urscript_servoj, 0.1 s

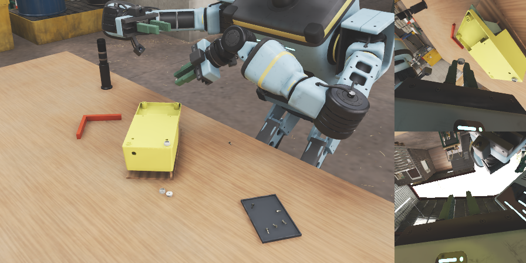R joints 116 51 -69 97 -11 45 -73, 537 -94 385, 0 100 8, -100 0 -1, 28. L joints 112 22 -70 118 -118 62 -104, 476 -94 232, 35 -72 -60, 48 69 -55, 16. Torso joints 329. Base. Camera 1160 668 656, -61 -61 -51, -71 70 0
servoj([2.0214, 0.8857, -1.2121, 1.6975, -0.1979, 0.7845, -1.2665]) # right
rq_move(190) # right
servoj([1.9614, 0.3788, -1.2165, 2.0546, -2.0624, 1.0850, -1.8199]) # left
rq_move(219) # left
set_torso([0.329])
set_base([0.000, 0.000, 0.0000])

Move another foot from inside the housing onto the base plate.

servoj([2.0335, 0.8870, -1.2235, 1.6967, -0.1868, 0.7827, -1.2719]) # right
servoj([2.0691, 0.2681, -1.3117, 1.9724, -1.9775, 1.1663, -1.9719]) # left
rq_move(229) # left
